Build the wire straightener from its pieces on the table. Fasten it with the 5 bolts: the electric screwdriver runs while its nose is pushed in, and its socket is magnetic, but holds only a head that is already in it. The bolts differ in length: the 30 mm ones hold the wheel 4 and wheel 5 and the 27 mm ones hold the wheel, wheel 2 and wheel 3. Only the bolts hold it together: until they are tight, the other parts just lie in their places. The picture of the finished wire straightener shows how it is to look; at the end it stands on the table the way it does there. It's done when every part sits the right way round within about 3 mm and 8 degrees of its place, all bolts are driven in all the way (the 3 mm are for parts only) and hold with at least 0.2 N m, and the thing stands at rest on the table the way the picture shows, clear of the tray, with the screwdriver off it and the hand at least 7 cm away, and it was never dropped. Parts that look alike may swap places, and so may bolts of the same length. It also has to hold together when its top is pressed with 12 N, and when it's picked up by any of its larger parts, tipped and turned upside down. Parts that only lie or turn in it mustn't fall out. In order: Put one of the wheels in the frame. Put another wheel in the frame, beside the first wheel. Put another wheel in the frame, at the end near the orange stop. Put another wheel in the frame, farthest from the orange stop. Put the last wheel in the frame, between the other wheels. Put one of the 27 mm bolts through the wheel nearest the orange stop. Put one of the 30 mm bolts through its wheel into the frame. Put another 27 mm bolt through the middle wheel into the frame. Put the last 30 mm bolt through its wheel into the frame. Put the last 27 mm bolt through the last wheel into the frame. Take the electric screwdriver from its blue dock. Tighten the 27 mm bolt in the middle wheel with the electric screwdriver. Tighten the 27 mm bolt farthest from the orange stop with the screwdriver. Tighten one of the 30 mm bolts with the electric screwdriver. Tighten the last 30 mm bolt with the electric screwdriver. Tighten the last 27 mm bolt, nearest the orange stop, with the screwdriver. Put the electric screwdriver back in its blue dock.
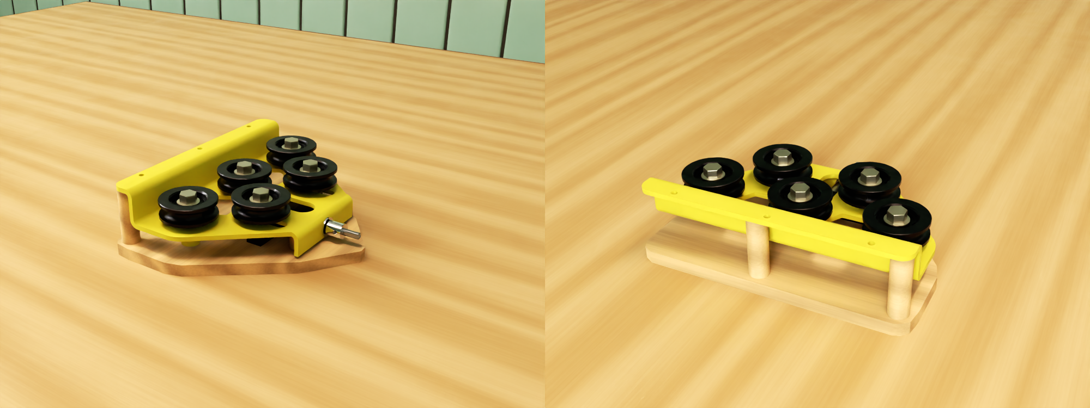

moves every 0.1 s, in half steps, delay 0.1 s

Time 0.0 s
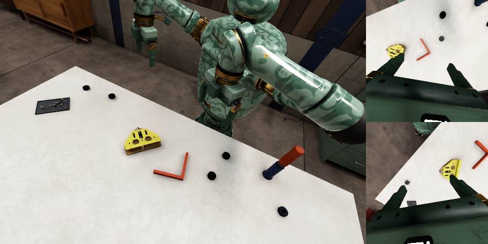C549 R473595417501600500554499416110e464552486 L537594346502600500556499417110e598555311

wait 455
B500500501
B500498508
B501495521
B503492535
R500500500 L500500500 B504490548
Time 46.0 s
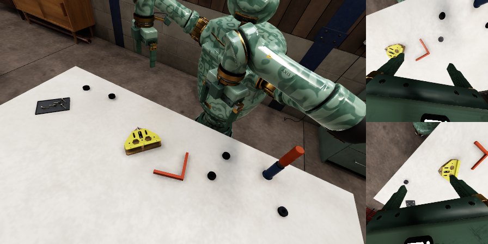C549 R474595413501600500558499418110e460552480 L540594345502600500560499420110e604555313

B504487560
B504485568
B505484573
B505484574
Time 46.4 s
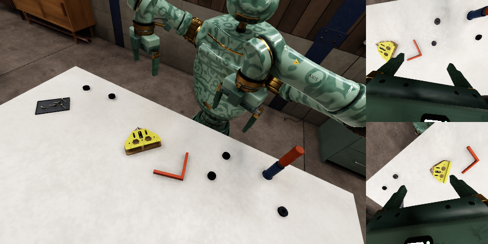C549 R477595396501600500572499430110e451552459 L554595342502600501573499432110e624555322

B505485572
B505486567
B504487558
B503489547
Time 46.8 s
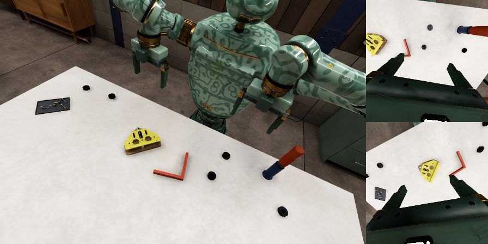C549 R484595378501600500584500446110e446552435 L571595341501600501586499448110e643555335

B502492534
B501496519
hold
hold
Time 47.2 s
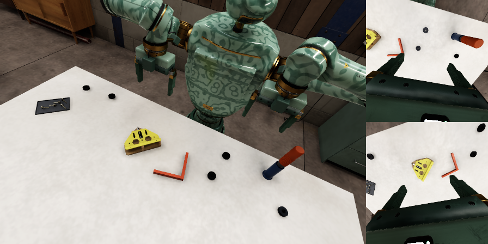C549 R488595371501600500589499454110e445552427 L578595342501600501590499456110e648555341

hold
hold
hold
hold
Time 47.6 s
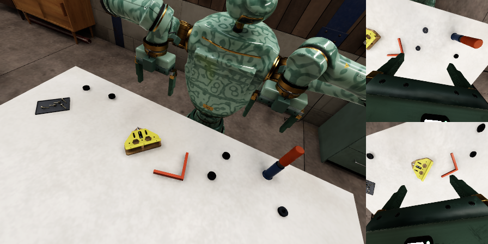C549 R488595371501600500589499454110e445552427 L578595342501600501590499456110e648555341

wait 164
L496500501499500502500
L492502499499498504500
L491504497498496506500e504498501
L487506495497496508500
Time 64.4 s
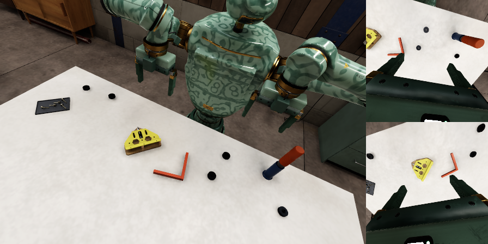C549 R487595371501600500589499454110e445551427 L576595341500600501590501457110e648555340

L481506493496496511500e505498504
L476508491497496514500e505498504
L472506488494496517500e507500505
L469506487493498521500e508500503
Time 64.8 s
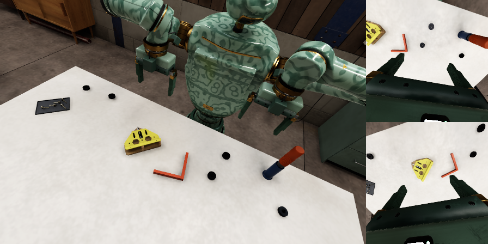C549 R487595371501600500589499454110e445552427 L572597339491600498591507459110e649555341

L464506483490498522500e508500503
L459502479489500526500e507498505
L454504475488502528500e508502503
L451496470485504531500e509500505
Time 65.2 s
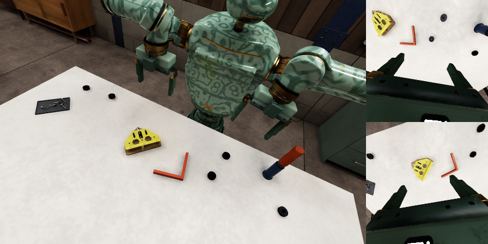C549 R488595371501600500589499454110e445551427 L564598335475596491589520459110e650555342

L449492471480506533500e509502505
L445486470476508536500e509502505
L443478469474514537500e511500506
L444470474471518539500e511500506
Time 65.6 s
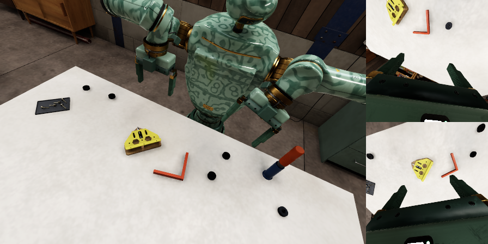C549 R487595371501600500589499454110e445552427 L552596328452585480580533451110e651555343

L443464480469522540500e511502504
L443456486464526540500e513502507
L446450496462530542500e513502507
L452444508457536542500e513506505
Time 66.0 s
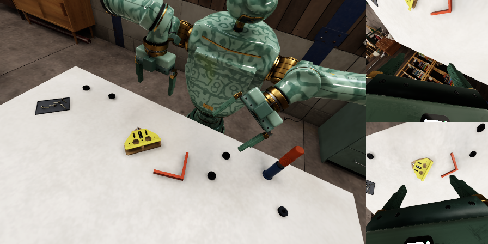C549 R488596371501600500589499454110e445552427 L540589324427563473559539430110e653555344

L458434521453540543500e514502507
L466428537451544542500e513506507
L474424548447548543500e513508505
L485422559441550541500
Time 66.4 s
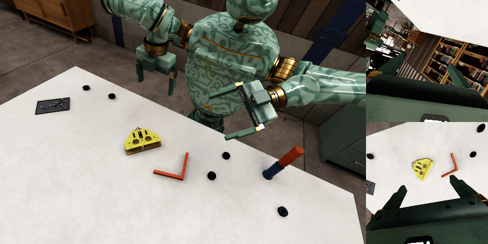C549 R488595371501600500589499454110e445552427 L531575329406529483524523406110e656555345

L500428572438550537500e512508502
L512438574437550533500e510512501
L521454573437550528500
L528474571437550522500e508512501
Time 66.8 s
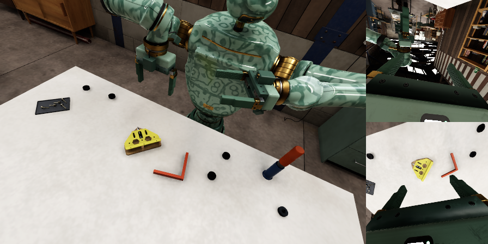C549 R488595371501600500589499454110e445552427 L531561344401503512487480403110e658556346

L537492568437548516500e506512500
L544512562435546509500
L548532551435544502500e506510500
L550550537438542495500
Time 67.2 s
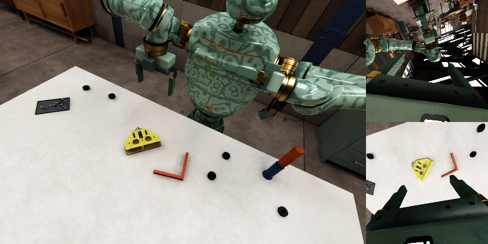C549 R488595371501600500589499454110e445552427 L539561357410507544462437432110e660558346

L554564521441538487500e506512500
L559568506442534484500
L561574490446530479500e506508500
L562576475448526473500e504508499
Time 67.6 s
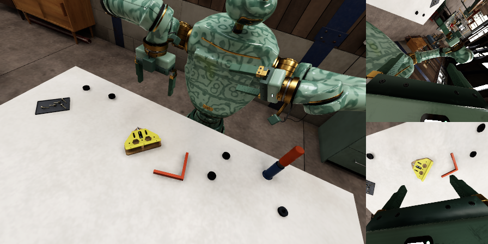C549 R487595371501600500589499454110e445552427 L551574360426536556443421476110e662560347

L565576462452520468500
L566570451455516467500e504506499
L567558443457512466500e504506499
L568552441462506465500
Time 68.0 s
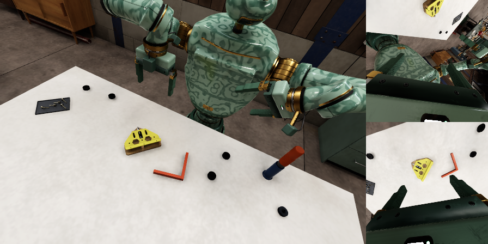C549 R487595371501600500589499454110e445551428 L565589351445569548426434510110e663562347

L567546437464500464500e504506501
L563534436468498465500
L564526440472494467500e502506501
L561518443475492470500
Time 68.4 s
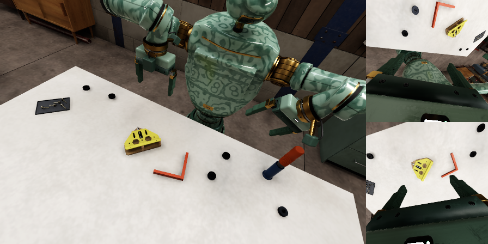C549 R488595371501600500589499454110e445552427 L579598338465589529412458524110e664563348

L557514446477490470500e503506499
L554506451480488474500
L551504459483486477500e502502501
L545502463484486479500
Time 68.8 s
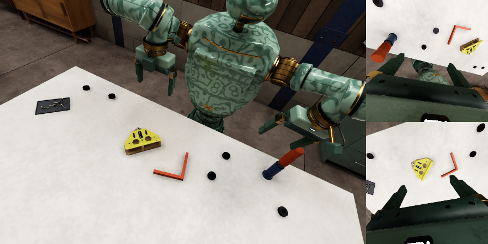C549 R488595371501600500589499454110e445552427 L591601327482598512404480521110e665564348

L537500467488488481500e501504498
L533496473489488483500
L530496481490490486500
L525498483491492490500e502506501
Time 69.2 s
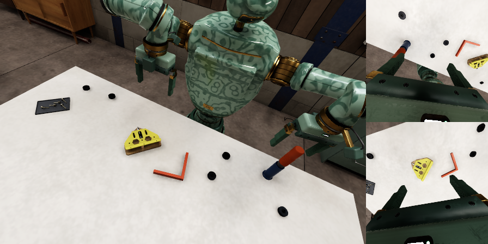C549 R488595371501600500589499454110e445551427 L599601320494600502401493513110e666564348

L518498485494492494500
L512498490496494494500
L508496496
L504498501
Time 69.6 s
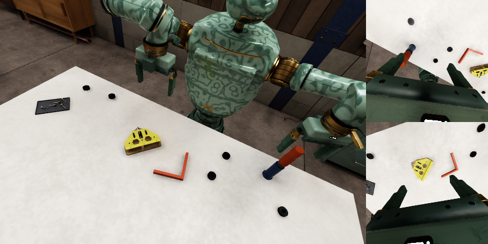C549 R488595371501600500589499454110e445552427 L603601318499600498400499509110e666565348

hold
hold
hold
hold
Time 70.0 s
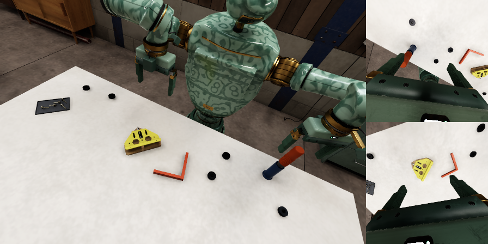C549 R488595371501600500589499454110e445552427 L603601318499600498400499509110e666565348

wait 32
L502500501500498500500
L508518494500494500500
L515540486500490500460
L524562479500486500460
L533576473500482500462
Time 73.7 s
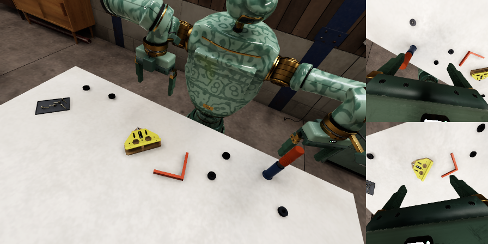C549 R488595371501600500589499454110e445552427 L605606316499600498400499504081e668569349

L535582472500480500500
L535582472500480500500
L535584472498480499500
L535584472498480499500
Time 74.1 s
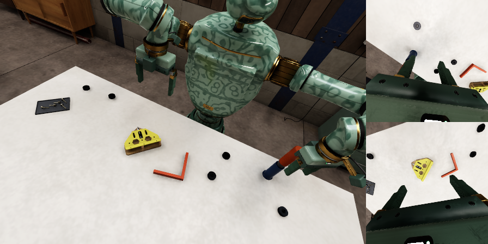C549 R488595371501600500589499454110e445552427 L613624309499600499401499489058e672577351

L533586472498480499500
L532586471500480500500
L533584472500480500500
L536584470498480499500
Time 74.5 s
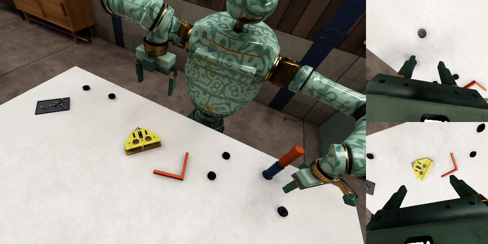C549 R488595371501600500589499454110e445552427 L620643303500600499403500474058e673582351

L535582472498480499500
L533578473498480499500
L525562477497484501500
L516544485497490501500
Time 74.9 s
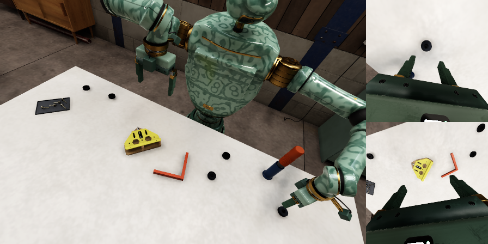C549 R488595371501600500589499454110e445552427 L627660297501600499408500461058e672586350

L509522493
L503506499500498500500
hold
hold
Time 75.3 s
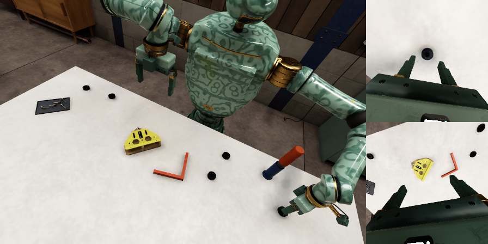C549 R488595371501600500589499454110e445552427 L629665296501600498409500458058e671587350

hold
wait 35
L502506501
L504522501
L504538499
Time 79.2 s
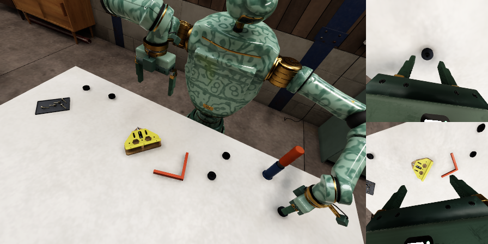C549 R488595371501600500589499454110e445552427 L629667296501600498409500458058e671588350

L503544499e491506490
L501542498
L501534498
L500526500
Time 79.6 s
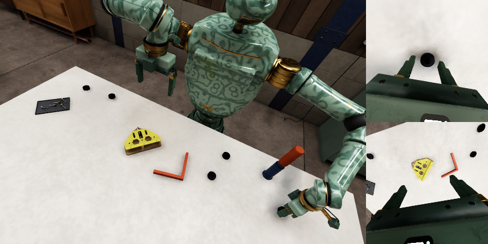C549 R487595371501600500589499454110e445552427 L630676295501600499409500458058e669590348

L499514502
hold
hold
L502498501498500499467
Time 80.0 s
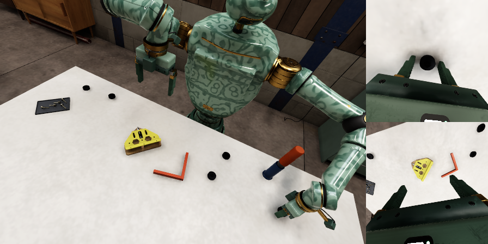C549 R488595371501600500589499454110e445552427 L629678295501600498409500458058e669590347

hold
hold
hold
hold
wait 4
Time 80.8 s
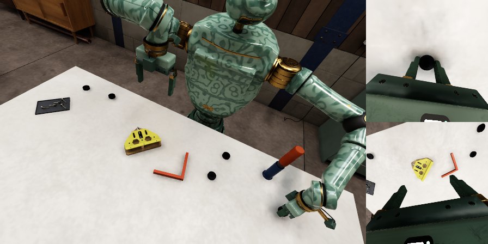C549 R488595371501600500589499454110e445552427 L630678295501600498409500458037e669590347

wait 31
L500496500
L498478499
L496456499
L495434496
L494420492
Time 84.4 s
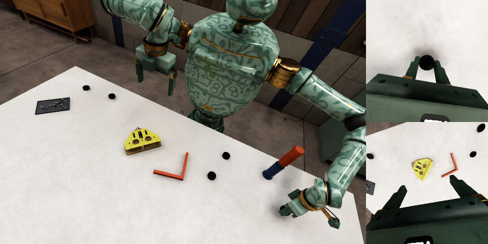C549 R488595371501600500589499454110e445552427 L629669295501600497409500458037e670588349

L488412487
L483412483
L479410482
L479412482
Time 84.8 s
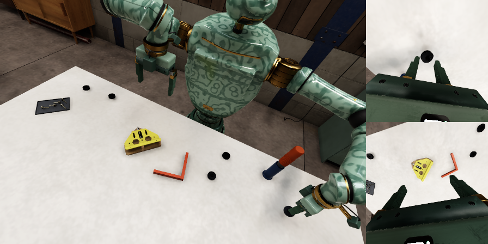C549 R488595371501600500589499454110e445552427 L626651291501600497409499458037e670583348

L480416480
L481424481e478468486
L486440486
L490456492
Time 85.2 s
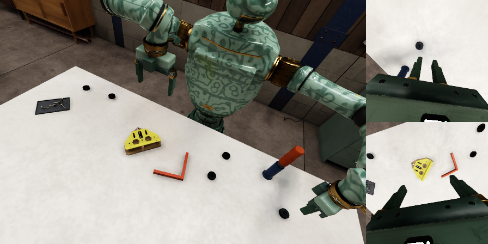C549 R488595371501600500589499454110e446551428 L622635287501600497409499458025e666577345

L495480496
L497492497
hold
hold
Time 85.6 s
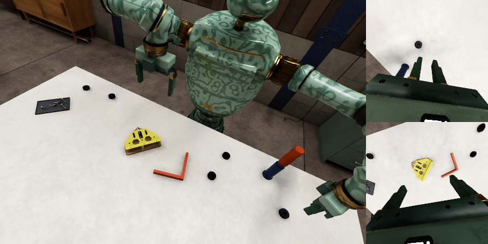C549 R487595371501600500589499454110e445551428 L621632287501600498409500458025e665576345

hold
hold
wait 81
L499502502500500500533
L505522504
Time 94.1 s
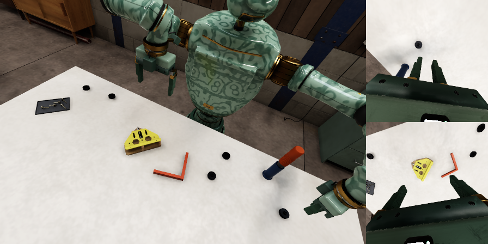C549 R488595371501600500589499454110e445551428 L621632287501600498409500458025e665576345

L514548509
L522574514
L525592520
L526598522
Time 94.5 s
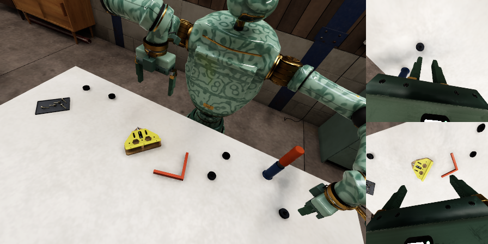C549 R488595371501600500589499454110e445551428 L625647289501600498409500458042e668582347

L525594524499500502500
L520576520
L516554514
L508526507
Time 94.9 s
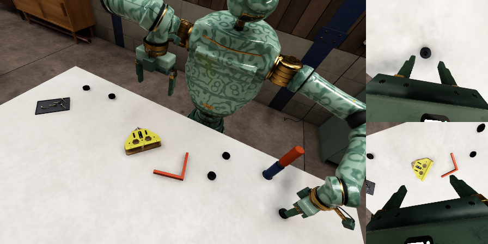C549 R488595371501600500589499454110e445551428 L629664293500600498409499458058e670587349

L503508503
hold
hold
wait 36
L500510500
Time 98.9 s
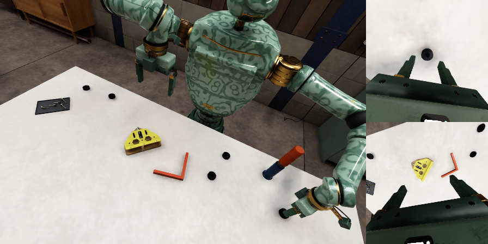C549 R488595371501600500589499454110e445551428 L630665294500600498409499458058e671587349

L497528501
L497540501
L500542500
L500538500
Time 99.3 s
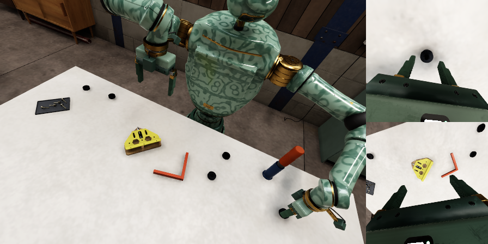C549 R488595371501600500589499454110e445551428 L629670293500600498409499458058e669589348

L500534500
L500522500
hold
hold
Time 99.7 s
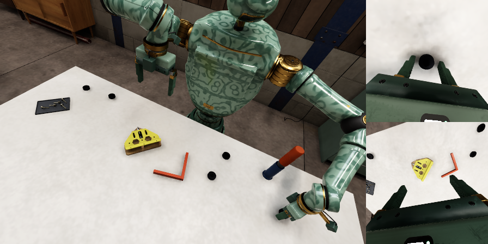C549 R488595371501600500589499454110e445551428 L629678293500600498409499458058e667592347

L502498501500500500467
hold
hold
hold
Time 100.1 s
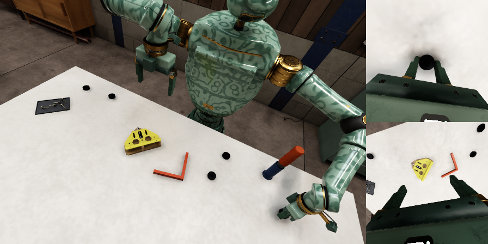C549 R488595371501600500589499454110e445551428 L630678293500600498409500458036e668592347

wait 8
L499494502
L499478502
L500456500
L497432497
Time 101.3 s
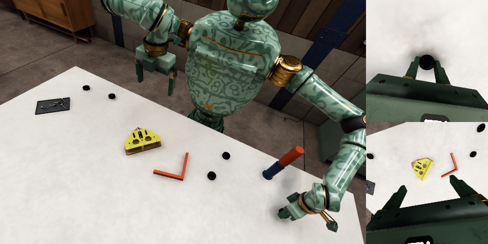C549 R488595371501600500589499454110e445551428 L629675293500600498409499458036e669590348

L494416494e507468505
L488410487
L482412479
L480414478
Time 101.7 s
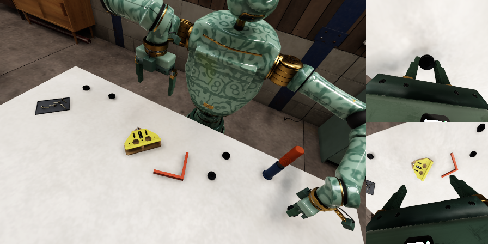C549 R488595371501600500589499454110e445551428 L628657291500600498409499458036e669584348

L480412480
L481414481
L481420481
L484438486
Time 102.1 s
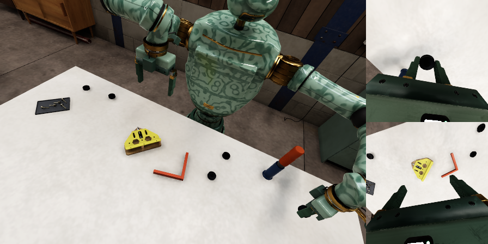C549 R488595371501600500589499454110e446551428 L623639287500600498409499458036e665579345

L488458492
L495478496
hold
hold
